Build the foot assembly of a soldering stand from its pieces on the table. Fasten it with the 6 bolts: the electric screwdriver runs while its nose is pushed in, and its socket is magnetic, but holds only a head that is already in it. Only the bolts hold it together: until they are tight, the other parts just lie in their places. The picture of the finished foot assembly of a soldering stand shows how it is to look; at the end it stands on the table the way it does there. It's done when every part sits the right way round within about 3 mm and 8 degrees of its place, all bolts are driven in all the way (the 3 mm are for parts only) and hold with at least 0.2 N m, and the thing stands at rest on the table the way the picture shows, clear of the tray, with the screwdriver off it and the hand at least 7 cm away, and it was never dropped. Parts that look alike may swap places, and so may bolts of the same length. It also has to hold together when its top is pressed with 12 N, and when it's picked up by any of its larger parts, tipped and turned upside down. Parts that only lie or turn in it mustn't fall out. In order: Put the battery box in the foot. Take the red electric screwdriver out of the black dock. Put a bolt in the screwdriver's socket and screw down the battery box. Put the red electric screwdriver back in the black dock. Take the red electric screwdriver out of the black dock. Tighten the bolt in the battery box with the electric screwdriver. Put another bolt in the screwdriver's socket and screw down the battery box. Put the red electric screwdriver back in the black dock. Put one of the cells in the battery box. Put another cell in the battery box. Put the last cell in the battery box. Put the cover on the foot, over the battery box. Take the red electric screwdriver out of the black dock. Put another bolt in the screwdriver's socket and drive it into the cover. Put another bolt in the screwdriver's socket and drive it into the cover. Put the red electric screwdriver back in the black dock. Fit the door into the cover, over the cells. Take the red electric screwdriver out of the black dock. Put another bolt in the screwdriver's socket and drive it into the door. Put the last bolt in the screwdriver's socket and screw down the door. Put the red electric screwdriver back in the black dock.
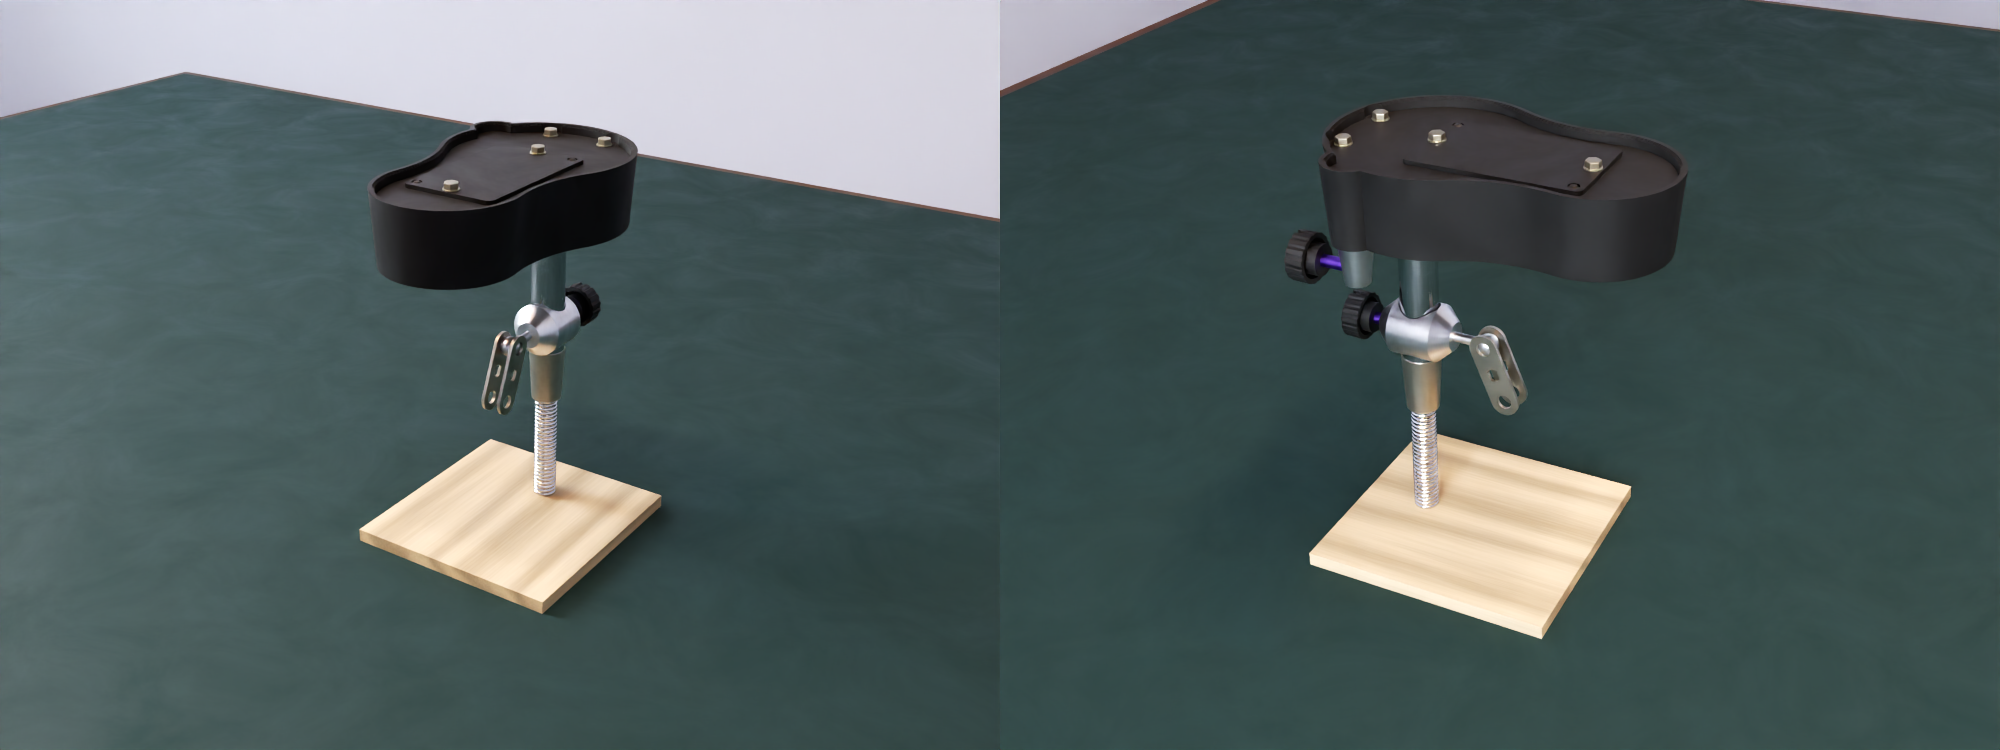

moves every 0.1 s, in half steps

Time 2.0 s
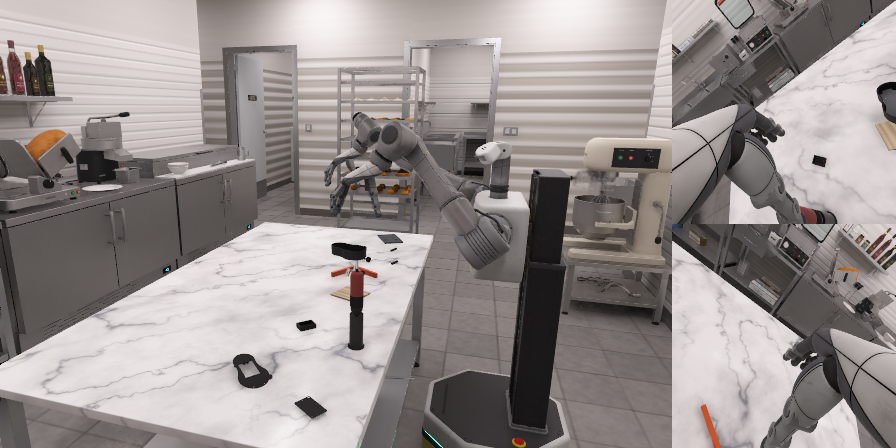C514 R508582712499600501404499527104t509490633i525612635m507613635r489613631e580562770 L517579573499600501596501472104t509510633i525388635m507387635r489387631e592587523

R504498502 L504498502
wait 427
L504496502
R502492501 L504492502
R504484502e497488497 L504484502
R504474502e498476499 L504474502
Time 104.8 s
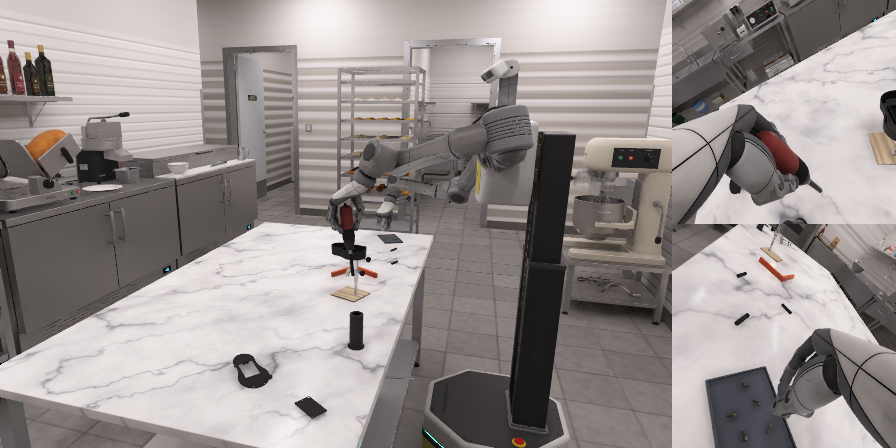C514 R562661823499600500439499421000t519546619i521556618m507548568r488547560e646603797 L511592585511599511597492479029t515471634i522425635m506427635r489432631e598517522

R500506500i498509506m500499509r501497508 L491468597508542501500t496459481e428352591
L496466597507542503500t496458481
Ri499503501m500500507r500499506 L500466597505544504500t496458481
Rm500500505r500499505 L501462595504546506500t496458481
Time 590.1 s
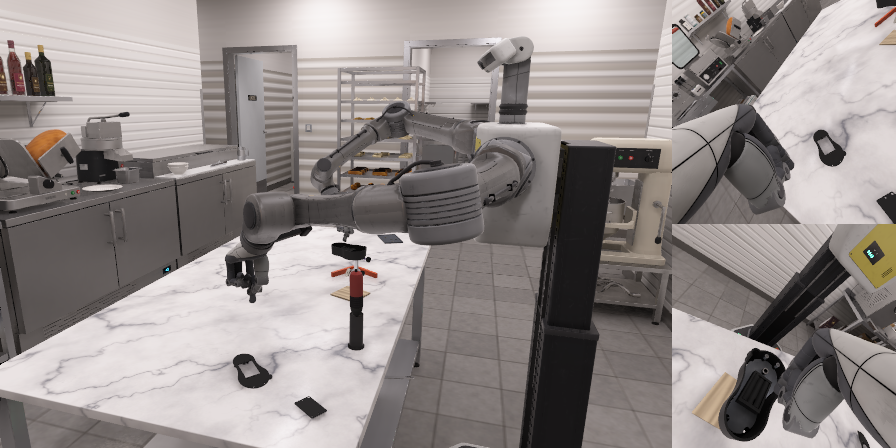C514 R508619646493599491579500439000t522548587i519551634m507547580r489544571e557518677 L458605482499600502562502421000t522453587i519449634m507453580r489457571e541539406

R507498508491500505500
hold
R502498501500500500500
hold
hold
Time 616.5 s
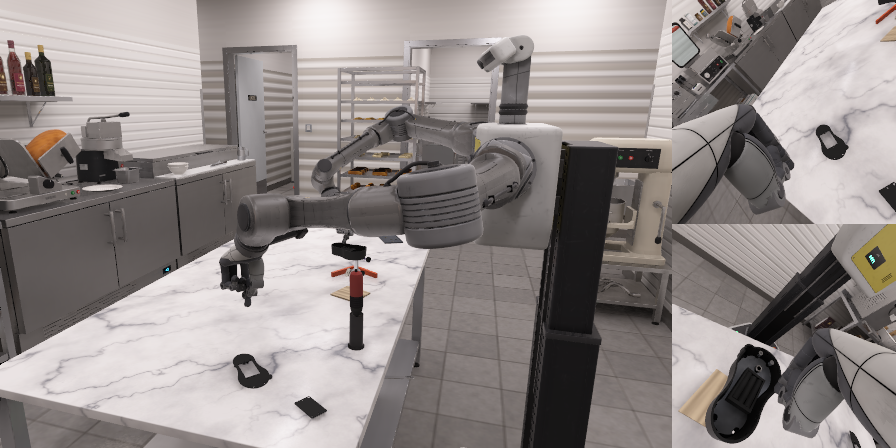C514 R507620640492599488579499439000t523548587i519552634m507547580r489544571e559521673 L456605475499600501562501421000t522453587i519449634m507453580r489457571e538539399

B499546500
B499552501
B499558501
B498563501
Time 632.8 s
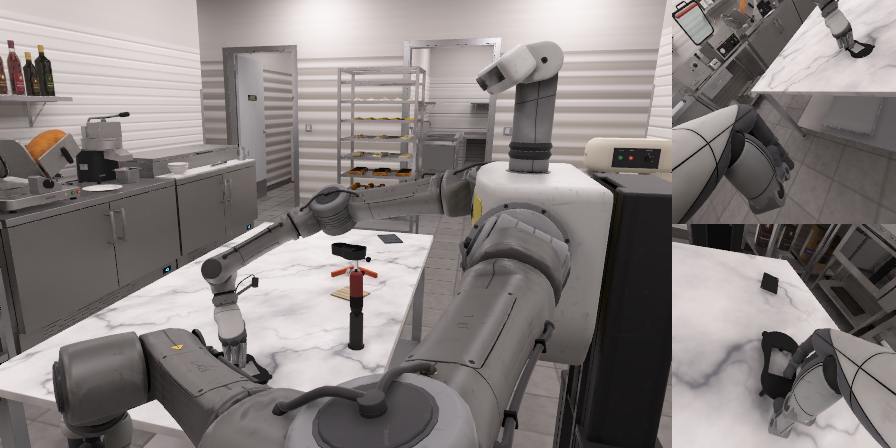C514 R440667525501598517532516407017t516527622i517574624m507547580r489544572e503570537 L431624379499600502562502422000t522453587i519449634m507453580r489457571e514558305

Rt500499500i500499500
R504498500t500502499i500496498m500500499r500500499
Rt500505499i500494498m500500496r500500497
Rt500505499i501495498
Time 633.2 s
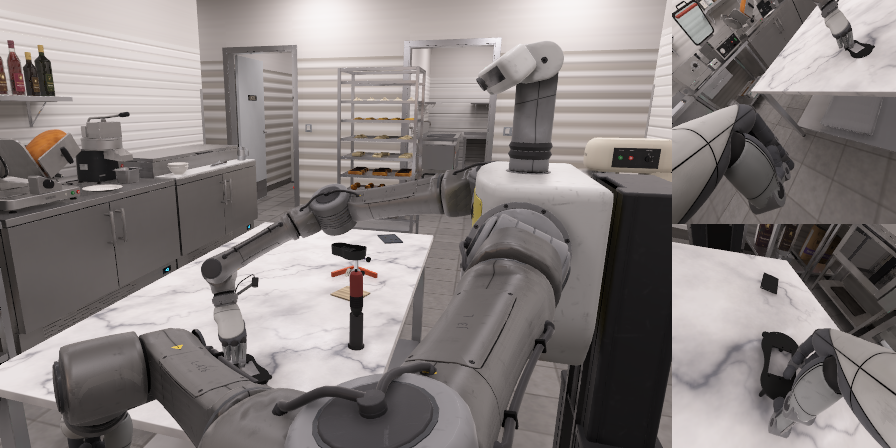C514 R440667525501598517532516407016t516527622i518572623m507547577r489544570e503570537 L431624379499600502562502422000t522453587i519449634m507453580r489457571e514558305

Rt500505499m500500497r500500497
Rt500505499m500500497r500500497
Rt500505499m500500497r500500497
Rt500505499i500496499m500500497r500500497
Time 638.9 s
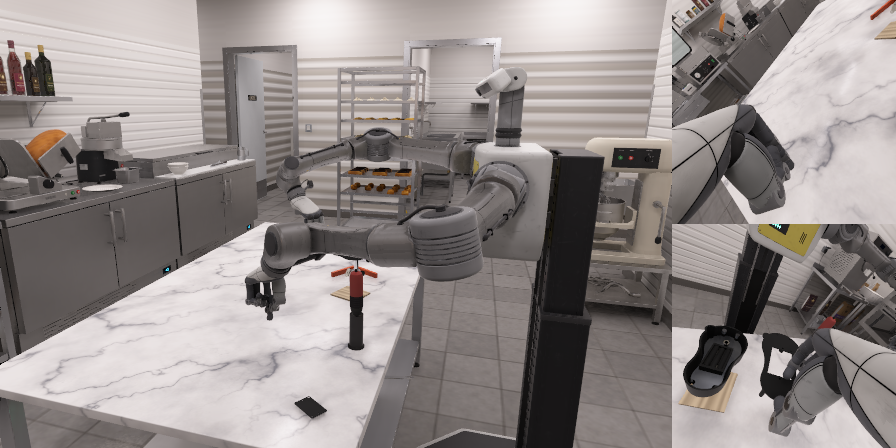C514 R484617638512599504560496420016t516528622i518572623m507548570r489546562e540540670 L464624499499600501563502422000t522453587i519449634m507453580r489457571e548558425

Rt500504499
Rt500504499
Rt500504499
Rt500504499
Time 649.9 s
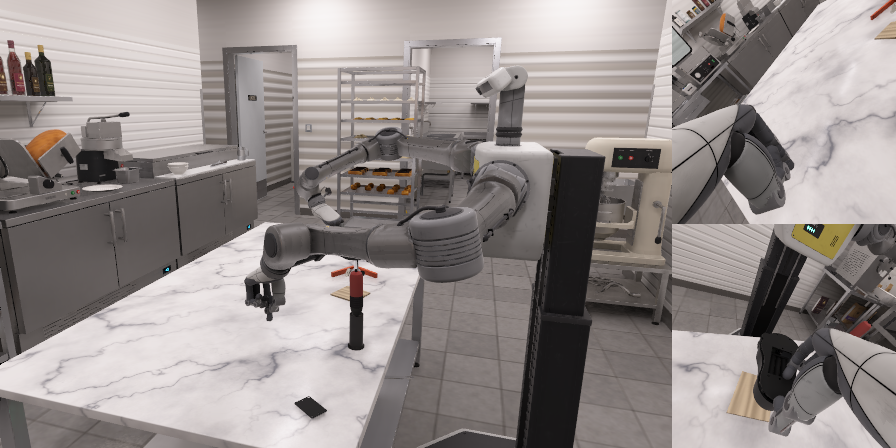C514 R501627655513599507563497422015t516529622i518572624m507548570r489546562e552540687 L464624499499600502563502422000t522453587i519449634m507453580r489457571e548558425

R502502501t499504499
R504504500t499504499
R504504502t499504499
R504502502t499504499
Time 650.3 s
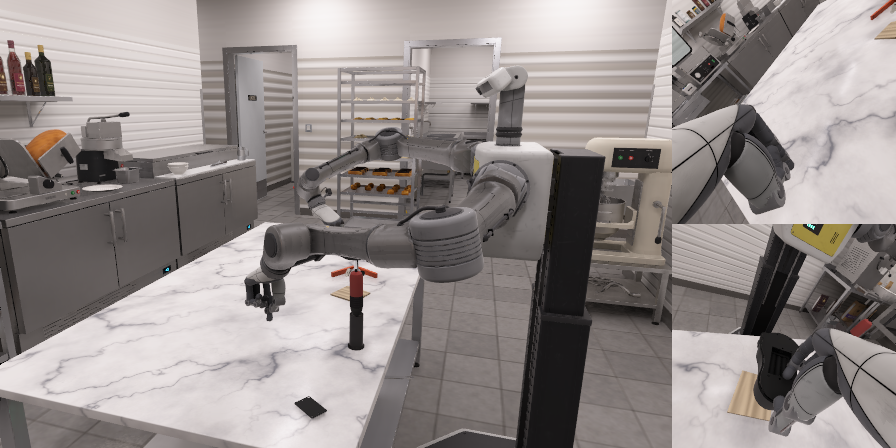C514 R501628655513599508562498422015t516529622i518572624m507548570r489546562e552541687 L464624499499600502563502422000t522453587i519449634m507453580r489457571e548558425

Rt499504499
R504500502t499504499
Rt499504499
Rt499504499
Rt499504499
Rt499504499
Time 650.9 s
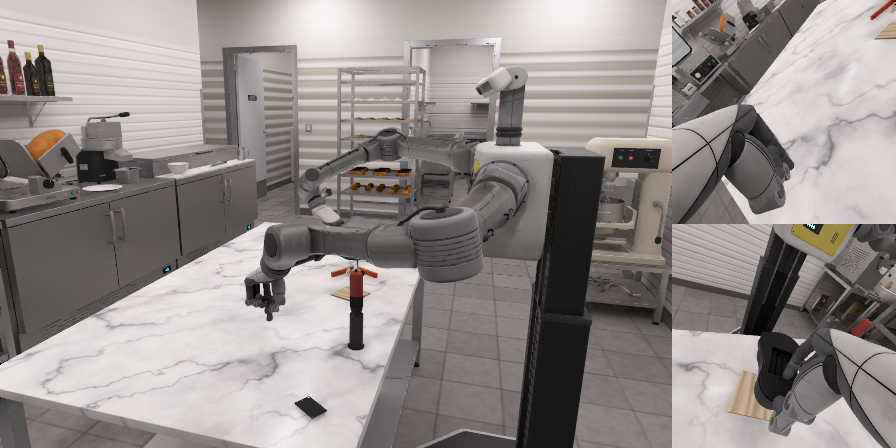C514 R501628655513599508562498422015t516529622i518572624m507548570r489546562e552541687 L464624499499600502563502422000t522453587i519449634m507453580r489457571e548558425

Rt499502500i500498500
Rt500499500i500501500
hold
hold
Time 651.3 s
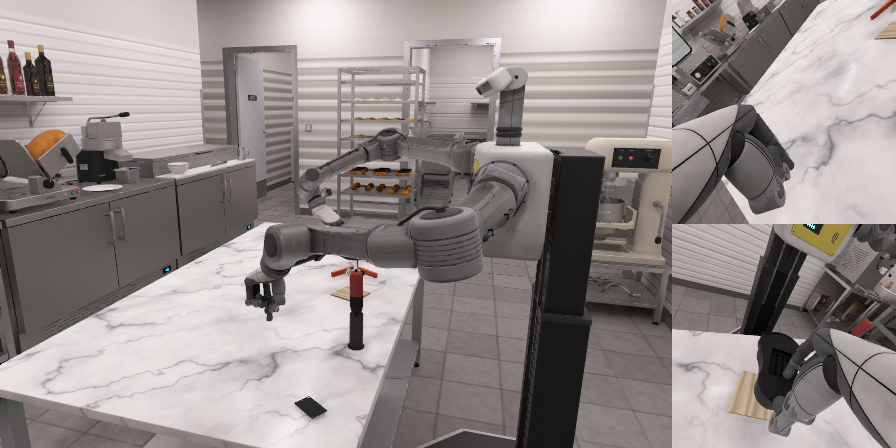C514 R501628655513599508562498422016t516528622i518573624m507548570r489546562e552541687 L464624499499600502563502422000t522453587i519449634m507453580r489457571e548558425

Rt500498500i500501500
Rt500497500i500502500
Rt499495500i499504500
hold
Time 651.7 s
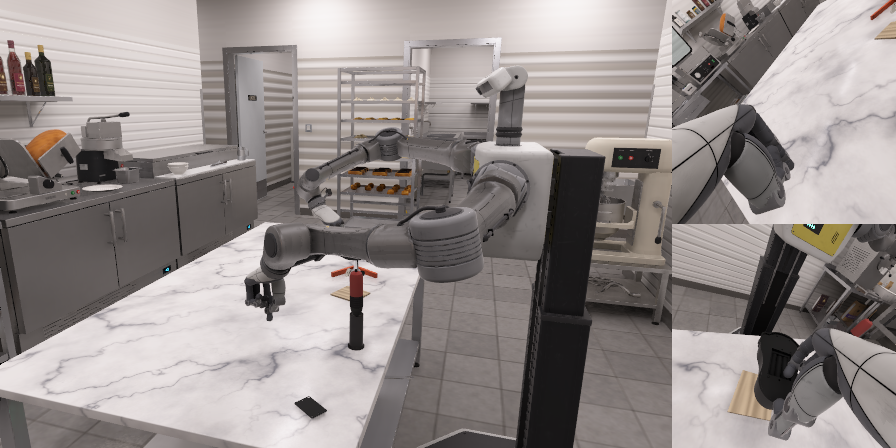C514 R501628655513599508562498422022t515524622i517576624m507548570r489546562e552541687 L464624499499600502563502422000t522453587i519449634m507453580r489457571e548558425

Rt500499501m500499503r500499503
Rm500499506r500499505
Rm500499507r500498507
Rm500500506r500499505
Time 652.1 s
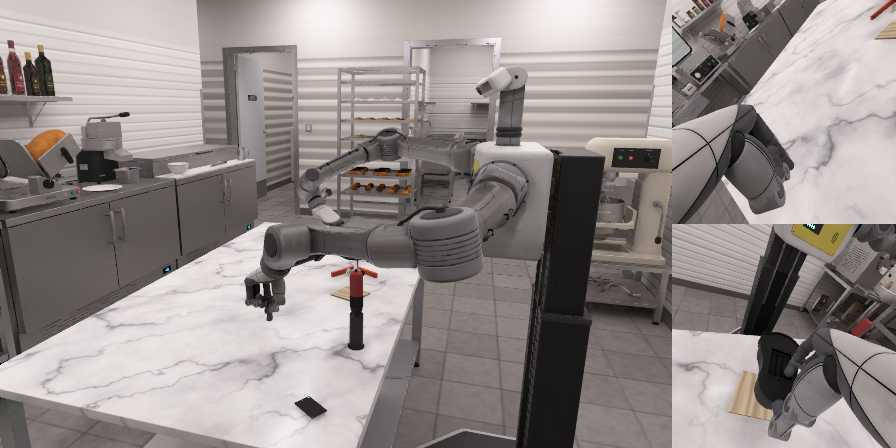C514 R501628655513599508562498422022t515524622i517577624m507547577r489544569e552541687 L464624499499600502563502422000t522453587i519449634m507453580r489457571e548558425

Rm500500504r500499503
Rr500500502
hold
R502494501
R499486497e493492490
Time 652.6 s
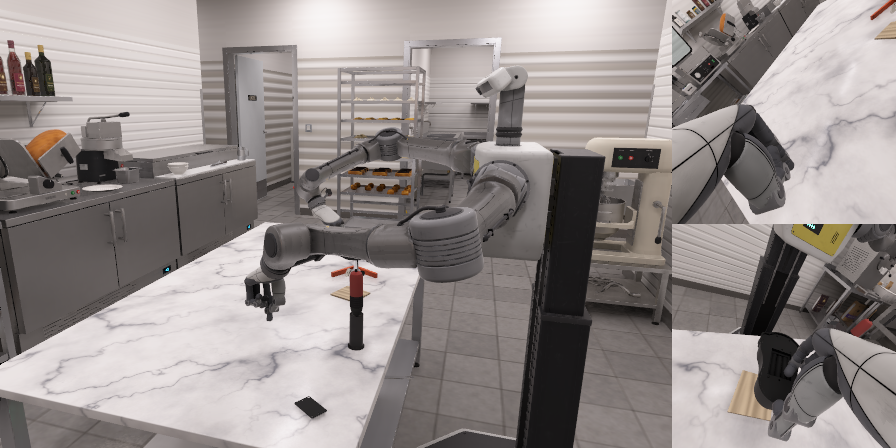C514 R501628655513599508562498422022t515524622i517577624m507547580r489544571e552541687 L464624499499600502563502422000t522453587i519449634m507453580r489457571e548558425

R494476493
R484470486
R474466480
R473466477
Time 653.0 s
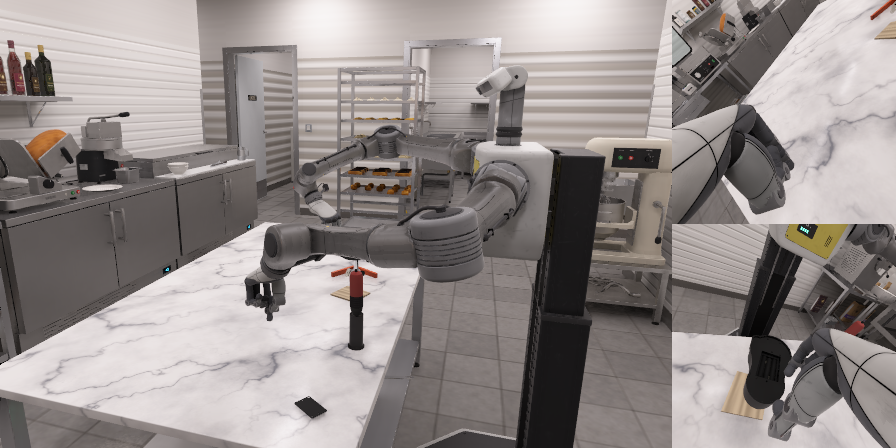C514 R497622653513599508562498422022t515524622i517577624m507547580r489544571e550538684 L464624499499600502563502422000t522453587i519449634m507453580r489457571e548558425

R477472479
R484482486
hold
hold
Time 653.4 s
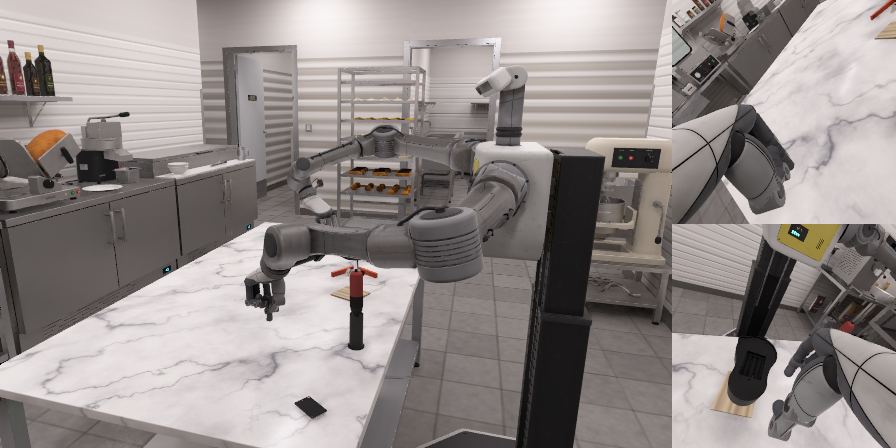C514 R493618649513599508562498422022t515524622i517577624m507547580r489544571e547538681 L464624499499600502563502422000t522453587i519449634m507453580r489457571e548558425

hold
R504498502
hold
hold
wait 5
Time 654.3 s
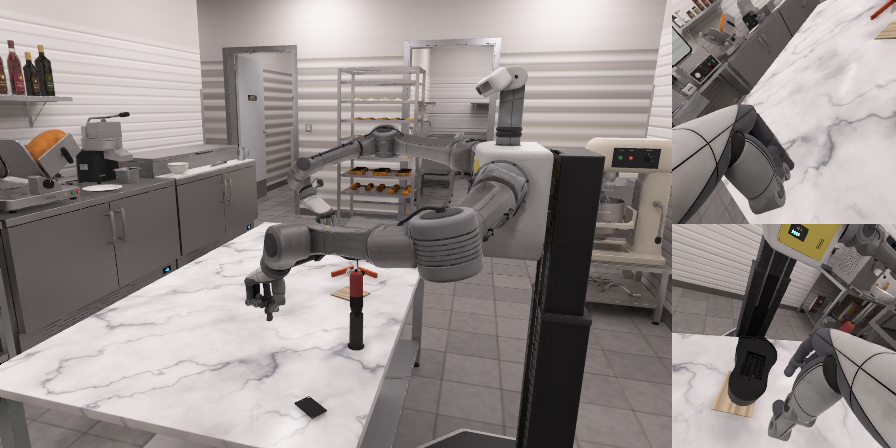C514 R493618649513599508562498422022t515524622i517577624m507547580r489544571e547537681 L464624499499600502563502422000t522453587i519449634m507453580r489457571e548558425

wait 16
Rt500501500
R507500499
R514502498t500502500i500498500
R527506494501500498500t500502499i500498499e504496502
R536508492t501509498i502491497m500500498r500500498
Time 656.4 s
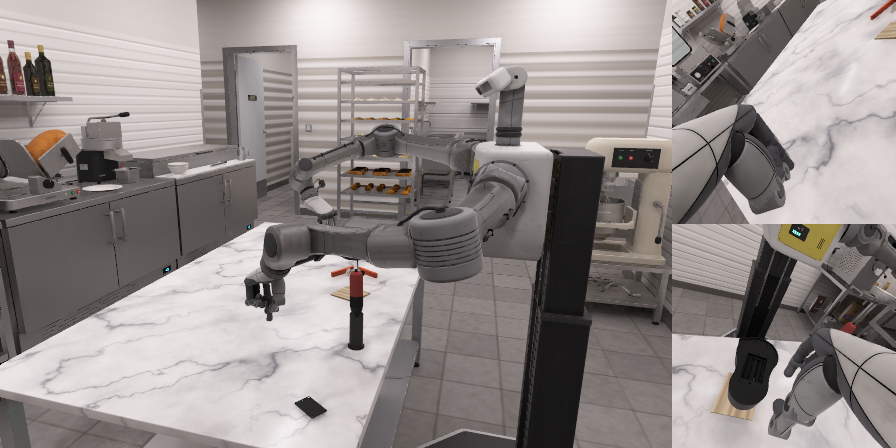C514 R496619649513599508562498422019t516526622i517576624m507547580r489544571e548537682 L464624499499600502563502422000t522453587i519449634m507453580r489457571e548558425

R542510490500500496500t501518495i503483493m500500497r500500497
R543510491500500496500t502522493i504479491m500500496r500500497
R546514490500500496500t502524491i504479490m500500497r500500497
R547512493500500496500t501517495i502486496m500500497r500500497e511496514
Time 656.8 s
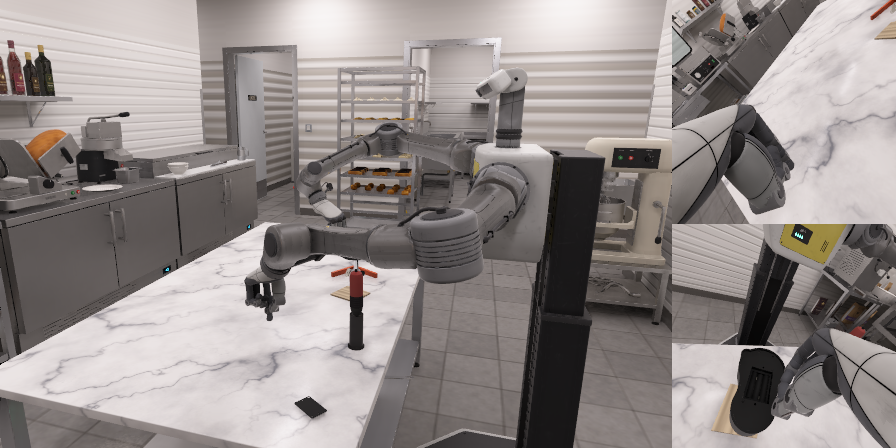C514 R504621646516598509562497422000t519545617i521557616m507547575r489544568e552536686 L464624499499600502563502422000t522453587i519449634m507453580r489457571e548559425

R546512490500500496500t500510499i501491499m500500497r500500497
R544512489t500509498m500500497r500501497
R544514489500500496500t500512496i501489496m500500497r500501497
R542512490t499495503i499505504m500500508r500499507
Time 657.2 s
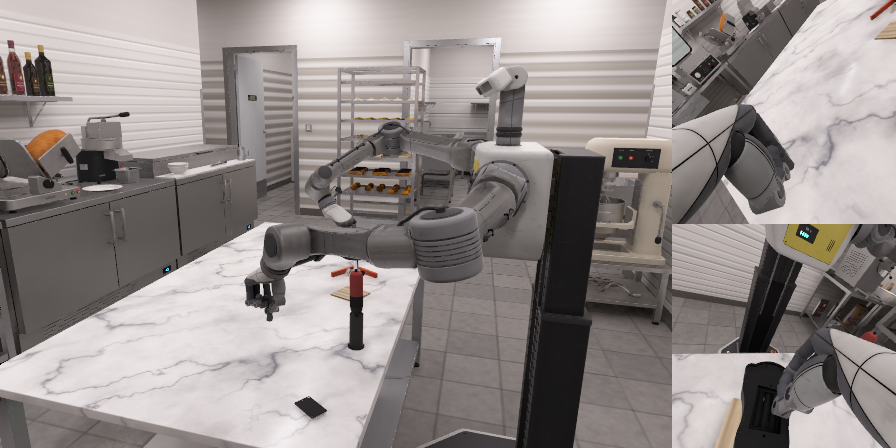C514 R514624644518598509562496422000t519546620i521556620m507547572r489545563e555535689 L464624499499600502563502422000t522453587i519449634m507453580r489457571e548558425

R532512492502500496500t499497502i498504503e502502501
R522512495t499496502i498504503
R512510497i499501501
R507510499
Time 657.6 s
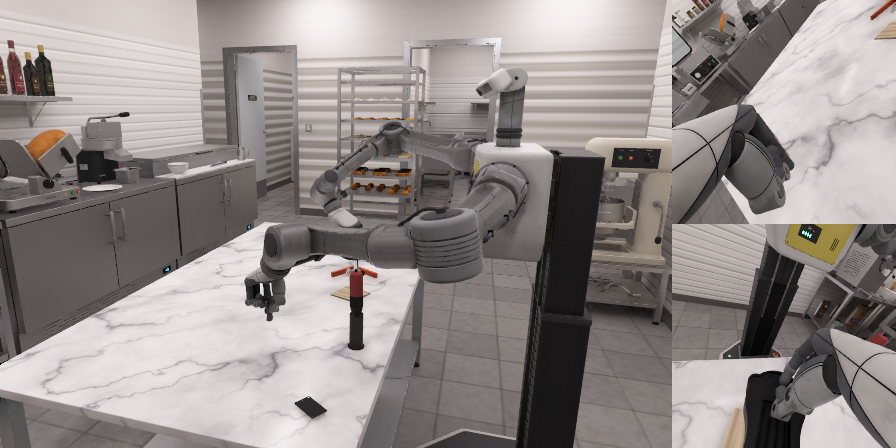C514 R518627642520597510562495422000t518542622i520561624m507547580r489543571e555535690 L464624499499600502563502422000t522453587i519449634m507453580r489457571e548559425

R504508502
hold
R502500501
hold
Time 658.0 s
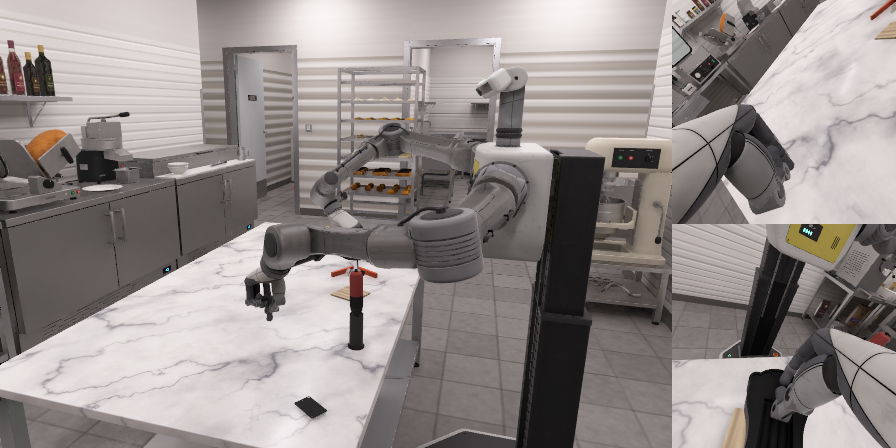C514 R519628642520597510562495422000t518541623i519561624m507547580r489543571e555536690 L464624499499600502563502422000t522453587i519449634m507453580r489457571e548559425

hold
hold
hold
hold
R504500502
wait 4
R502502501
R501500503
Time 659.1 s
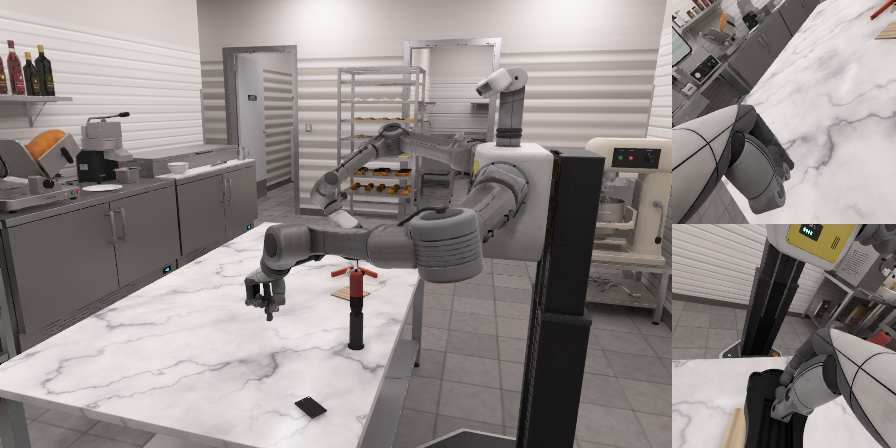C514 R519629642520597510562495422000t518541622i519561624m507547580r489543571e555536690 L464624499499600502563502422000t522453587i519449634m507453580r489457571e548559425

Rt500499500
R503500503
hold
R502500501
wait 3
R504502502
hold
R504500502t500500501
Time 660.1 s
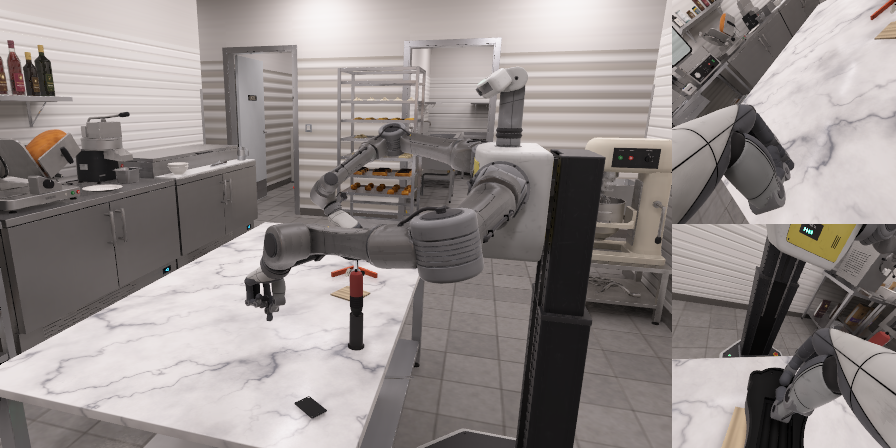C514 R518629642520597510562495422000t518541622i519560623m507547580r489543571e555536690 L464624499499600502563502422000t522453587i519449634m507453580r489457571e548559425

hold
R503500503
hold
R504502502
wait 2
